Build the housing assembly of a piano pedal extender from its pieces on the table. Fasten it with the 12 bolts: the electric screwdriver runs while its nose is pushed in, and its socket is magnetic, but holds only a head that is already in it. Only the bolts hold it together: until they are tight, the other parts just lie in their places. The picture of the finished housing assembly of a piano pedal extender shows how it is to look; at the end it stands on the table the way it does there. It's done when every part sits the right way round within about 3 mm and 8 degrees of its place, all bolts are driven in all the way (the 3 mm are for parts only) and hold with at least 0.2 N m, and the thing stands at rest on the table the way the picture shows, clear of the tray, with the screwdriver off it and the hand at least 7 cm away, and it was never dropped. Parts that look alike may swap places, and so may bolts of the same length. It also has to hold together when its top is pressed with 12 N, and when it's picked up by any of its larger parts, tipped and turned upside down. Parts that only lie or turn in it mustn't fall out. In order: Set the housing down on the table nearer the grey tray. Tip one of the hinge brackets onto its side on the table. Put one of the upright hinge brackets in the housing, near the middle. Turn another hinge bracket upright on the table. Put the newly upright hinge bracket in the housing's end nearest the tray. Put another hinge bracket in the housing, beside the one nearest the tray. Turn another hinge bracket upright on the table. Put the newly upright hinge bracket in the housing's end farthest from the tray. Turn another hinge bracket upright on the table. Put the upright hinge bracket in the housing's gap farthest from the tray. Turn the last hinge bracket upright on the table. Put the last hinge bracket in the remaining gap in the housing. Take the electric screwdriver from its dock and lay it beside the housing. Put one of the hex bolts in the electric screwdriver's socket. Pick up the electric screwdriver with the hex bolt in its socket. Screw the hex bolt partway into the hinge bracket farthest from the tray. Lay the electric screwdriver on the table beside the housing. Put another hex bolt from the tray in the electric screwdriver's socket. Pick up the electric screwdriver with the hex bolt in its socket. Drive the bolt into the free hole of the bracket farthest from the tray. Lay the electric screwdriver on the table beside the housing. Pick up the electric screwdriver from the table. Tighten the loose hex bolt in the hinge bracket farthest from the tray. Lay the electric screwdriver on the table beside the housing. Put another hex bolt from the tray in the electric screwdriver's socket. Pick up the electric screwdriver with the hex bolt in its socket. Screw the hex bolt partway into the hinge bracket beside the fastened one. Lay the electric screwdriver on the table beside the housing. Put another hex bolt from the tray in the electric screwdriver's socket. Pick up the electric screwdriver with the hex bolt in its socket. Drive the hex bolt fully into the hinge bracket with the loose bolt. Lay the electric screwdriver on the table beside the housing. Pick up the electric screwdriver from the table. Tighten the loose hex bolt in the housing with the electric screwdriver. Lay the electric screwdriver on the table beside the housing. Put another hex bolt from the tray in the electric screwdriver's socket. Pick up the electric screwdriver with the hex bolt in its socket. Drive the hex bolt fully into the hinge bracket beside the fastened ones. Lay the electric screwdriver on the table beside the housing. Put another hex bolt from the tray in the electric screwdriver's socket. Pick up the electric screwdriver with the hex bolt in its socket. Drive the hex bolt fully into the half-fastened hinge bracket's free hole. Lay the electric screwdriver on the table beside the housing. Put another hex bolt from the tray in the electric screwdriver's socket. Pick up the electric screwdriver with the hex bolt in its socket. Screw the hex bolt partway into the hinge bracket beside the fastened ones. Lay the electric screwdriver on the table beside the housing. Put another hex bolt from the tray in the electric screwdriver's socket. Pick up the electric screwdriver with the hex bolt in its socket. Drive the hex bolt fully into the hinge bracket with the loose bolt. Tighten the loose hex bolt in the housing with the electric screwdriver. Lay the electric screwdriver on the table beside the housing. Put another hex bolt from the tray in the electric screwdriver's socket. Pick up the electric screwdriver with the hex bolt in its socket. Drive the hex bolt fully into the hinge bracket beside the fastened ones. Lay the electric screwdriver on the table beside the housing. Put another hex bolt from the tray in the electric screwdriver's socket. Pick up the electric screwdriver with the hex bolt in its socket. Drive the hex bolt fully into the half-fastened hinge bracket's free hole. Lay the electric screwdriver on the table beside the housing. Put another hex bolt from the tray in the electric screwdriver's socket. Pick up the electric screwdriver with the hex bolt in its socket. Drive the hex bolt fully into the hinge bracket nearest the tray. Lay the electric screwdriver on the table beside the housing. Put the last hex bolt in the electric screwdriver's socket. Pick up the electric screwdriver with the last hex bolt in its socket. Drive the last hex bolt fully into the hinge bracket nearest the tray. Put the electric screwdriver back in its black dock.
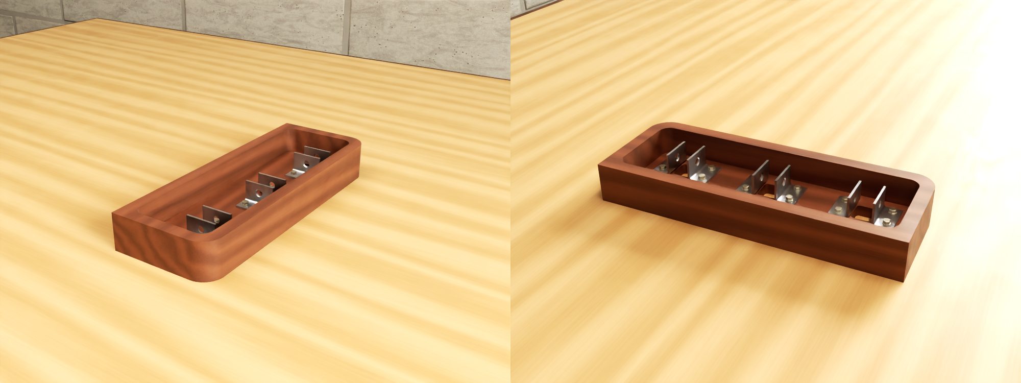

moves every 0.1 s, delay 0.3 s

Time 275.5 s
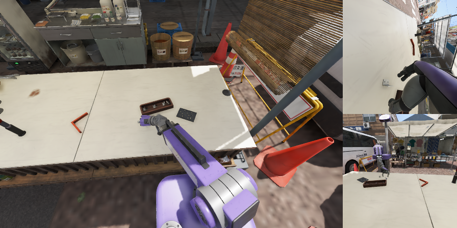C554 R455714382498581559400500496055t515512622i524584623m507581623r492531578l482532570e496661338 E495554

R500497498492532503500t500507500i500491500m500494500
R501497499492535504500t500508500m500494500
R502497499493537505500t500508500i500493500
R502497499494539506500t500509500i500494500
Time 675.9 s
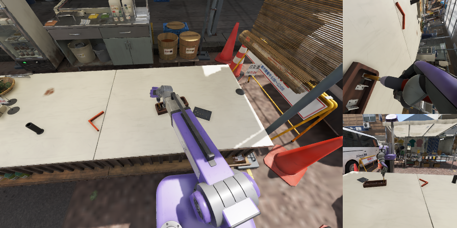C554 R473686426521576561402513517010t515535621i521562623m504557621r488555620l472557607e499637370 E495554

hold
hold
hold
hold
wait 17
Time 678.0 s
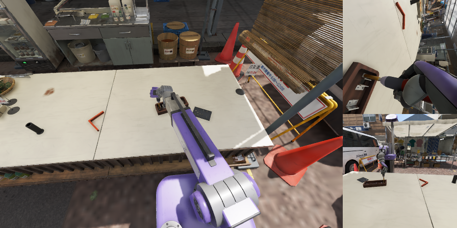C554 R473686426521576561402513517010t514535621i521561622m504557621r488555620l472557607e499637370 E495554

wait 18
Rt502513496
R501500499t503522491i499484496m500497499l500499500
Rt505528487i499481494m500495498
R501501499t505527486
R501502500t505528486i499478493m500496498r500498500l501498500
hold
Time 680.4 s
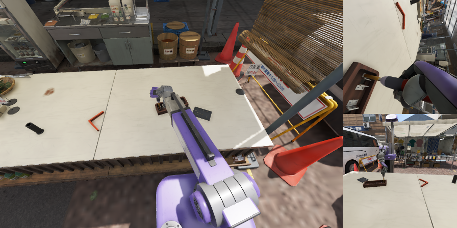C554 R473686426521576561402513517009t514535620i521562623m504556621r488555620l472557607e499637370 E495554

R501502499499500500500
hold
hold
R501502500
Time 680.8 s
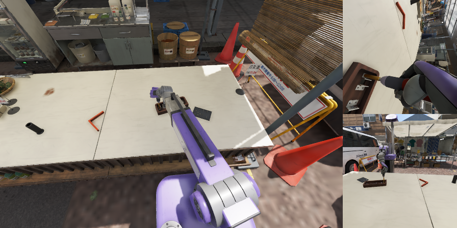C554 R473686426521576561402513517004t513537620i520561622m504551619r488554620l473555607e498638370 E495554

hold
hold
R502502499
hold
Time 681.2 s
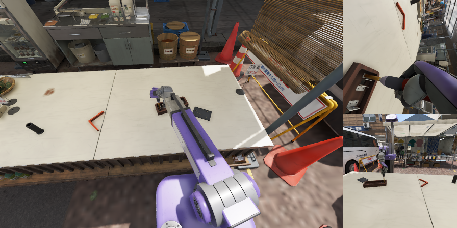C554 R473686426521577561402513517004t512537620i519561622m504551619r488553620l473554607e498638370 E495554

hold
R501502500
hold
hold
